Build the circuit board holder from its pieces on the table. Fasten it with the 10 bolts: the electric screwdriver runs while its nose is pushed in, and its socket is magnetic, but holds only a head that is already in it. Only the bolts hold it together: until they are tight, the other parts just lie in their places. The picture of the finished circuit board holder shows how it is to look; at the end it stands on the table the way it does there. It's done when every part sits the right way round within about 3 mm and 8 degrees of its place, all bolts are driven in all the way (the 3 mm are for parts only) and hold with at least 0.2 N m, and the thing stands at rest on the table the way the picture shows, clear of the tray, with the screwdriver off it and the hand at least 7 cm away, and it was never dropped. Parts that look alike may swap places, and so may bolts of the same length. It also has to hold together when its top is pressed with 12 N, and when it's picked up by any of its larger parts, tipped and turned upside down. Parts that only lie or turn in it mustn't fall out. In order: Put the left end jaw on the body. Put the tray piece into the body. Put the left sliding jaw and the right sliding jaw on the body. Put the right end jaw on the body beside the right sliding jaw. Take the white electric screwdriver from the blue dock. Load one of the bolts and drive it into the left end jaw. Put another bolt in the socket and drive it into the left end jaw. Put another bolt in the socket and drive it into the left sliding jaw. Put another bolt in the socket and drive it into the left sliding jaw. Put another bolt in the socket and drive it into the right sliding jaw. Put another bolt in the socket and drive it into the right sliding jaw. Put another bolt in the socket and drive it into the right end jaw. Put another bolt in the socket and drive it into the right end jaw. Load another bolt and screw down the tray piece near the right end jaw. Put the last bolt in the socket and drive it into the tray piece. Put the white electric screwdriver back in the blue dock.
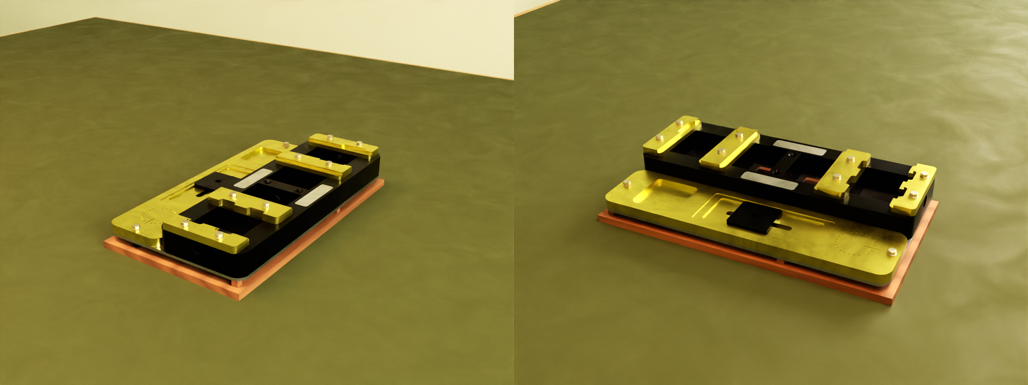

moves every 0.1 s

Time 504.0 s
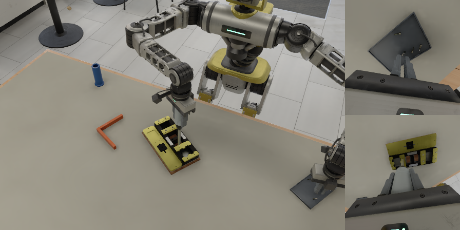C547 R509712437500600500444500583038e469661497 L636755392501600500597499477009e671684453

R500503500 L501508501
R500502500 L500508501
R500502500 L500506500
R500502500 L500505500
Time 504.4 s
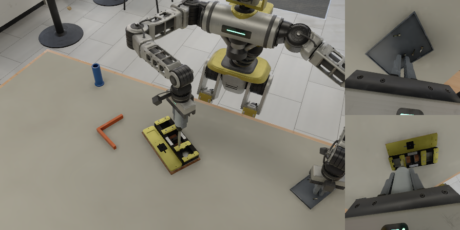C547 R509714437500600500444500583038e469662497 L636759393501600500597500476009e671685453

R500501500 L500504500
hold
L500502500
L500502500500500500491
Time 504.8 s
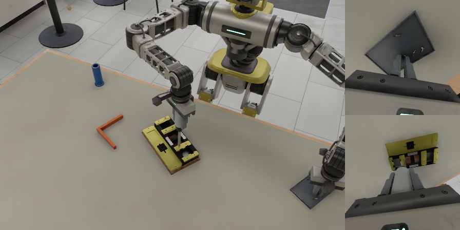C547 R509714437500600500444500583038e469662497 L636759393501600500597500476009e670685453

hold
L502502500500500500500
hold
hold
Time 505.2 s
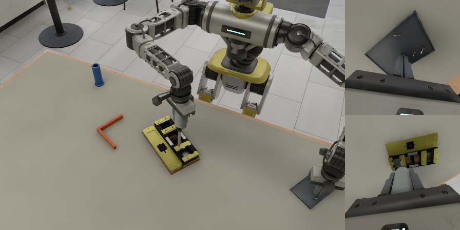C547 R509714437500600500444500583038e469662497 L636759393500600500597500476001e670685453

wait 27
R500500500
R500502500
R500505500
R500506500
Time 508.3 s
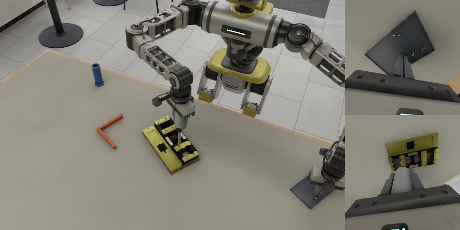C547 R509716437500600500444500583038e469663497 L636759393500600500597500476001e670685453

R500506500
R500508500
hold
hold
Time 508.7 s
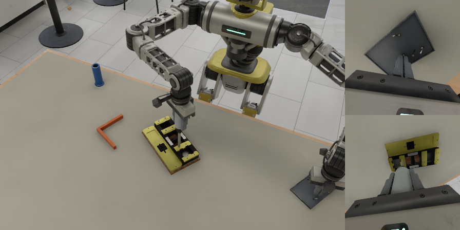C547 R509717437500600500444500583038e469663497 L636759393500600500597500476001e670685453

R500505500
hold
hold
R500506500
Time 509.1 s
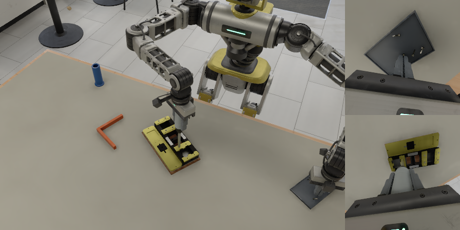C547 R509717437500600500444500583038e469663497 L636759393500600500597500476001e670685453

hold
R500507500
hold
hold
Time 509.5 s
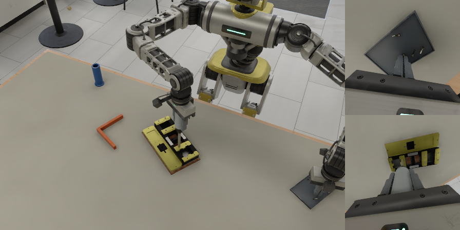C547 R509717437500600500444500583038e469664497 L636759393500600500597500476001e670685453

hold
R500507500
hold
R500508500
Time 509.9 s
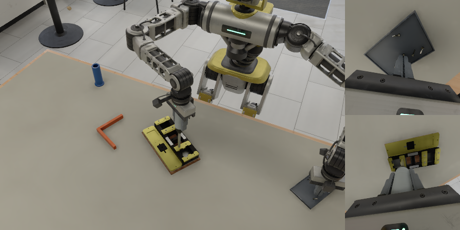C547 R509717437500600500444500583038e469664497 L636759393500600500597500476001e670685453

hold
hold
hold
R500507500
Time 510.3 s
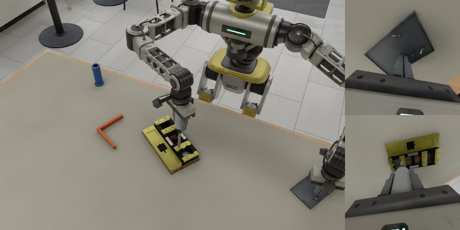C547 R509717437500600500444500583038e469664497 L636759393500600500597500476001e670685453

hold
R500507500
hold
R500508500
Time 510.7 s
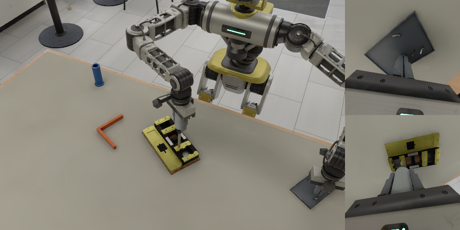C547 R509717437500600500444500583038e469664497 L636759393500600500597500476001e670685453

hold
hold
L500501500
L500498500
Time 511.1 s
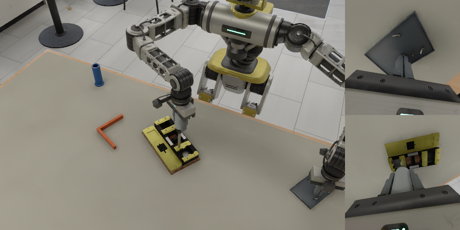C547 R509717437500600500444500583038e469664497 L636759393500600500597500476001e670685453

L499494501
L497489501501499501500
L491487505503498502500
L482487510506495505500
